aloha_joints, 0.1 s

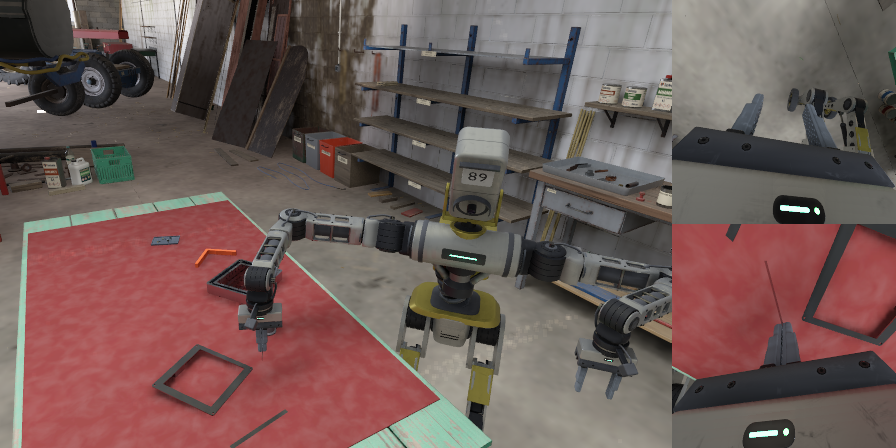R joints 110 79 -115 91 -86 84 -16, 407 -478 109, 0 1 -100, 44 -90 -1, 0. L joints 83 89 -80 132 -88 92 42, 300 340 132, 0 0 -100, 0 -100 0, 56. Torso joints 333. Base. Camera 1256 -15 894, -87 -27 -40, -31 95 3
[1.455, 1.558, -1.397, 2.299, -1.537, 1.614, 0.741, 0.51, 1.920, 1.384, -2.011, 1.582, -1.501, 1.473, -0.273, 0.00, 0.333, 0.000, 0.000, 0.000]

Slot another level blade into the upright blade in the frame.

[1.455, 1.558, -1.397, 2.300, -1.537, 1.614, 0.741, 0.51, 1.905, 1.390, -1.992, 1.441, -1.503, 1.486, -0.151, 0.00, 0.333, 0.000, 0.000, 0.000]
